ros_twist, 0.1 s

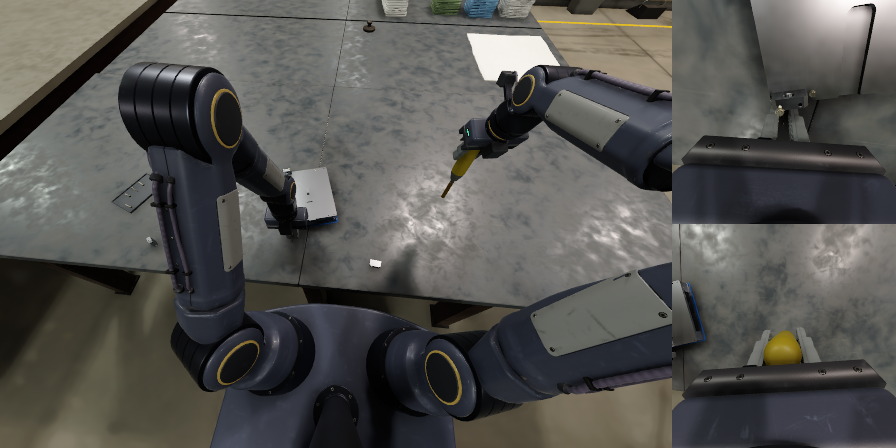R 521 -258 264, 38 7 -92, 16 -99 -1, 34. L 389 180 12, 0 0 -100, 7 -100 0, 13. Base. Camera 40 7 691, 51 6 -86, 11 -99 0

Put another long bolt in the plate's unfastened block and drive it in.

right_twist: {linear: {x: 0.000, y: 0.000, z: 0.000}, angular: {x: 0.00, y: 0.00, z: 0.00}}
right_gripper: {position: 0.000}
left_twist: {linear: {x: 0.000, y: -0.002, z: -0.004}, angular: {x: 0.01, y: 0.01, z: 0.09}}
left_gripper: {position: 0.000}
cmd_vel: {linear: {x: 0.000, y: 0.000}, angular: {z: 0.00}}
